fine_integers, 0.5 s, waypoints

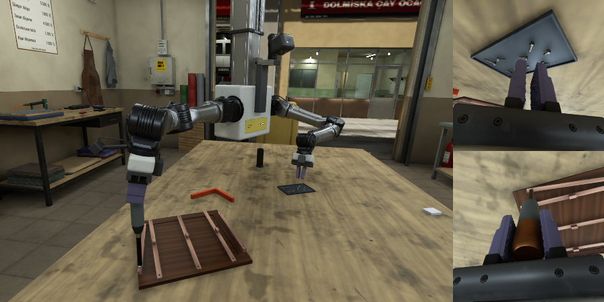R 329 -878 979, -12 -18 -98, -82 57 0, 30. L 381 -49 818, 9 -37 -93, 98 22 1, 11. Base. Camera 848 -1181 1235, -61 75 -25, 77 64 2
32898,-87822,97894,13639,-26100,1544,3015,38103,-4887,81786,17609,21977,-3389,1055,0,0,0

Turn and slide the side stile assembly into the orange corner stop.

32670,-87902,97997,13242,-26498,1550,17,38125,-4920,81793,17616,21981,-3378,1055,-4,-2,1
